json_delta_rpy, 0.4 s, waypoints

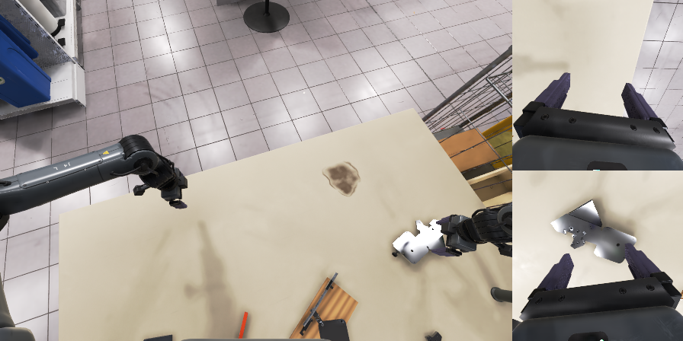R 264 -634 130, -6 -12 -99, -91 42 1, 94. L 419 270 149, 0 0 -100, 99 17 0, 94. Base. Head 0 69. Camera 216 0 892, 36 0 -93, 0 -100 0

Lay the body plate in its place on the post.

{"right": {"position": {"x": -12.6, "y": -29.6, "z": -1.2}, "rotation": {"roll": -0.5, "pitch": 0.0, "yaw": -1.5}}, "left": {"position": {"x": 0.4, "y": 0.6, "z": -0.3}}, "base": {"forward": 0.0, "left": 0.1, "turn_left": 0.0}, "head": {"pan": 0.1, "tilt": 0.0}}
